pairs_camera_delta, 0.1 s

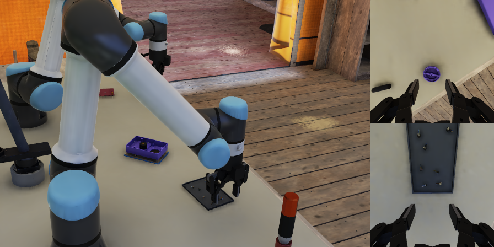R 118 205 1418, -4 89 45, 85 -21 49, 66. L -121 -185 2128, -4 89 45, 27 -43 86, 53. Camera 876, 4 -89 -45

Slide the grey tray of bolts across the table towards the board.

R: position x=-1 y=+9 z=+5 | L: position x=+0 y=+0 z=+0 rotation rx=-0.1 ry=+0.1 rz=+0.0
